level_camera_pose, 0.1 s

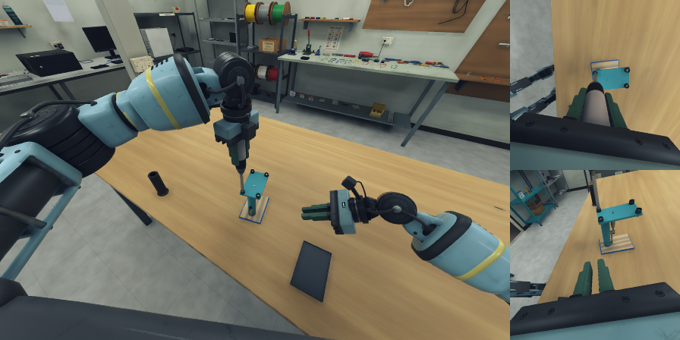R 153 442 277, -82 52 24, 28 0 96, 12. L -41 303 370, 1 100 -1, 61 0 79, 32. Base. Camera 601, 0 69 72, 100 0 0
R538611319418552524528500596012 L490576343501600499561500579032 B500500500

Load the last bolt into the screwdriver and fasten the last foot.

R538611320418552524528500596012 L490578343501600498561501579022
